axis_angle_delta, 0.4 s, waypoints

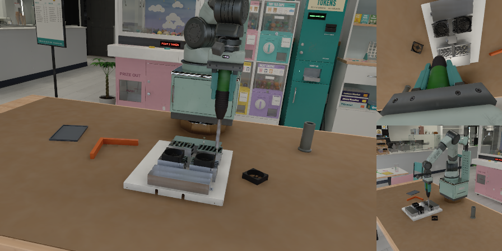R 376 93 234, 0 0 -100, 0 -100 0, 37. Camera 1210 152 428, -93 -17 -33, -20 98 7

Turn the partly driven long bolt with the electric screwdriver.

position: 0.1 0.2 0.1; gripper: 0.0
